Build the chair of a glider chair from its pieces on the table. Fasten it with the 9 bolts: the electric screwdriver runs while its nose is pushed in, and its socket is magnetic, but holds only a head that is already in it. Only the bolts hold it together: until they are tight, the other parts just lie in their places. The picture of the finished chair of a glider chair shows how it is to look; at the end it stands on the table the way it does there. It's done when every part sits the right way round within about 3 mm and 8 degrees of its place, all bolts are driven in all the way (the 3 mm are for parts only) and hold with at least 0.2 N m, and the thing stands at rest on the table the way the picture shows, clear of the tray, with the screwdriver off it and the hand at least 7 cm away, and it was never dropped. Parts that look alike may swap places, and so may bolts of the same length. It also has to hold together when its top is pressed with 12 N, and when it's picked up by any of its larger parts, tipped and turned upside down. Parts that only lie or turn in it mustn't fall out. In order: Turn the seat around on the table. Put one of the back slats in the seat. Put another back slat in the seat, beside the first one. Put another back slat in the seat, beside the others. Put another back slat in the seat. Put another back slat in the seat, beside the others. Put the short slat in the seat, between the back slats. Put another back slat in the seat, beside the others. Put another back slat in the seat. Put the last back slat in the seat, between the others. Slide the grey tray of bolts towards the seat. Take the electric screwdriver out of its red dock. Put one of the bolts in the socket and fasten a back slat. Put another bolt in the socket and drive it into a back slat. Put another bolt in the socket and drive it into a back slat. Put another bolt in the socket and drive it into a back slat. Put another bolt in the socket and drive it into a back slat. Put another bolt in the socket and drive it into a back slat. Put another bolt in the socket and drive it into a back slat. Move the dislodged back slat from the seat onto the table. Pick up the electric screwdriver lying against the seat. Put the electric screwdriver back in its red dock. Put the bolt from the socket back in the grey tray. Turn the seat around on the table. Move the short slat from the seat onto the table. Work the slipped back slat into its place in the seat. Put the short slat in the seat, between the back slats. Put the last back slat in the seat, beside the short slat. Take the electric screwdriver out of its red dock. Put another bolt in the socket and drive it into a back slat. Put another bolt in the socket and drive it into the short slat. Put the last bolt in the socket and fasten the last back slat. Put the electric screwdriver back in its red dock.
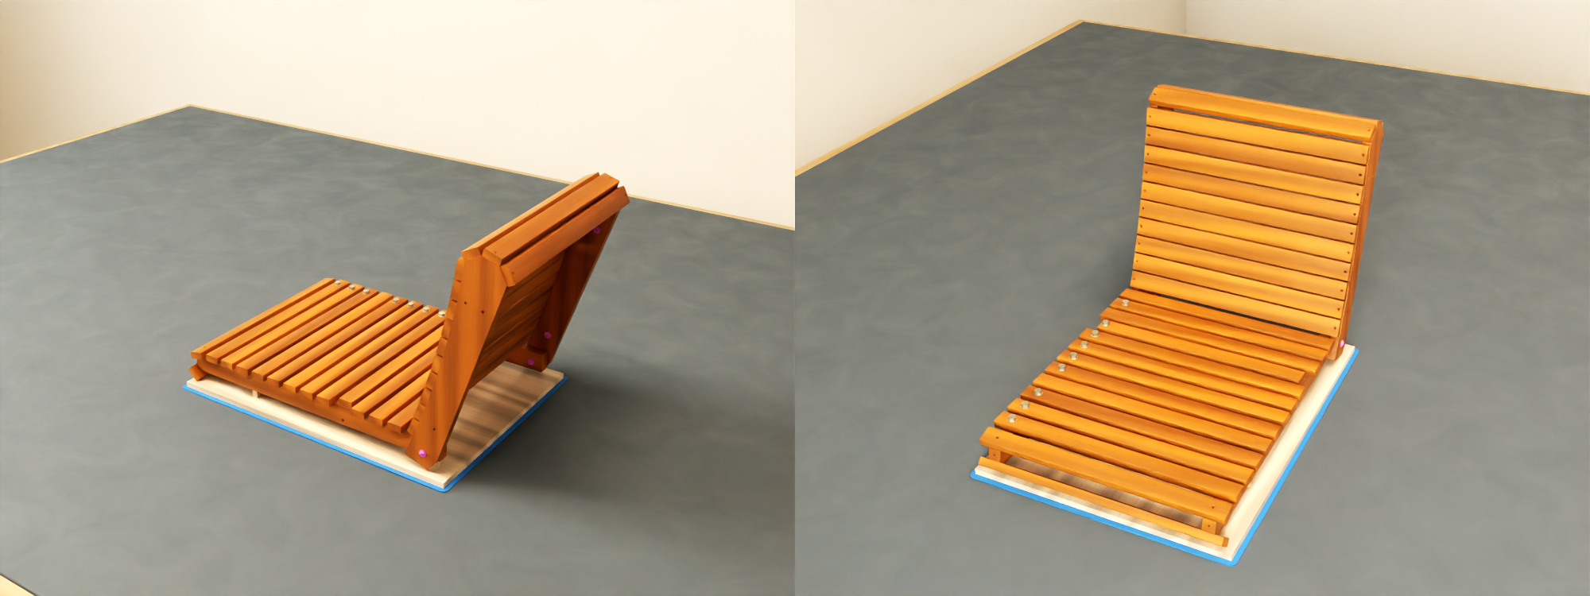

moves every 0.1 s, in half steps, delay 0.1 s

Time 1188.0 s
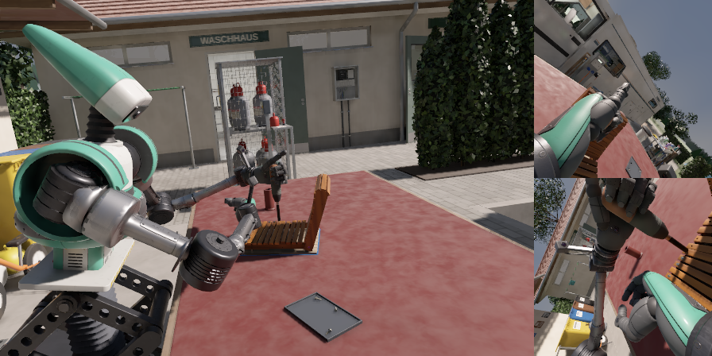C513 R463587550425494566562528573001t517535606i518559608m506543574r490540566l478539559e466580418 L505564537512495401402516487000t565404579i521459575m505459576r489465572l472458575e395595571

L500510500
hold
L500508500
hold
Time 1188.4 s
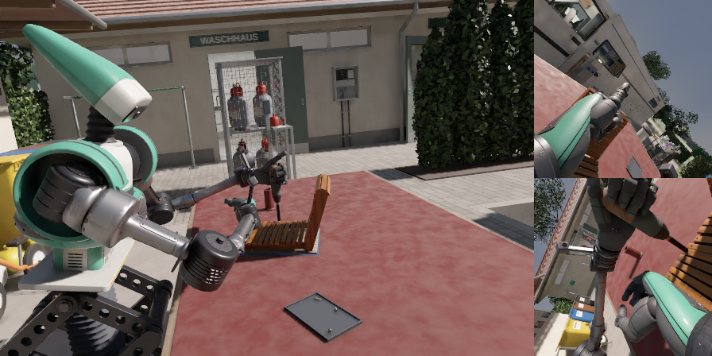C513 R463587550425494566562528573001t517535606i518559608m506543574r490540566l478539559e466580418 L505564536512495401402516487000t566404579i521459575m505459576r489465572l472458575e395595571

hold
hold
hold
hold
